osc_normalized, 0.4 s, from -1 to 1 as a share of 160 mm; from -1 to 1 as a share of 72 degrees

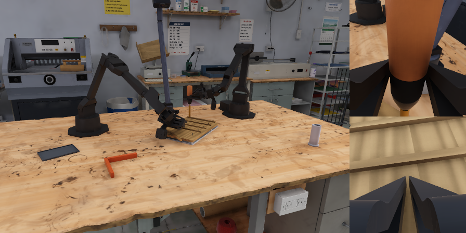R 280 -30 796, -41 62 -67, 84 55 0, 3. L 90 102 912, -39 -87 -30, -91 40 1, 30. Camera 1417 -471 1230, -90 33 -29, 34 94 1

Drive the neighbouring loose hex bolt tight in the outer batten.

[0.000, 0.000, 0.000, 0.000, 0.000, 0.000, 0.92, 0.000, 0.000, 0.000, 0.001, 0.001, 0.003, 0.40]
